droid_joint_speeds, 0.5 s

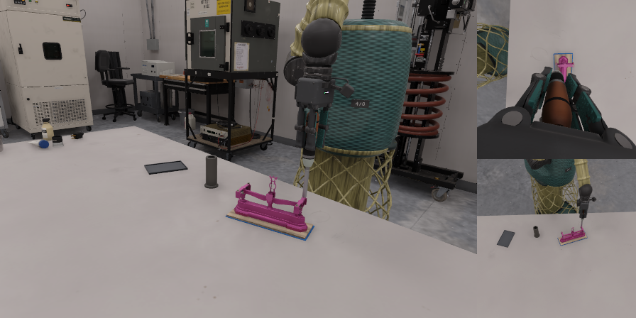R joints 155 -14 -1 121 -158 36 109, 618 -158 236, 0 0 -100, 84 -55 0, 28. Torso joints 605. Camera 1378 -160 429, -92 -22 -32, -24 97 3

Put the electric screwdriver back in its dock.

[0.00, 0.00, 0.00, 0.00, 0.00, 0.00, 0.00, 1.00, 0.000]
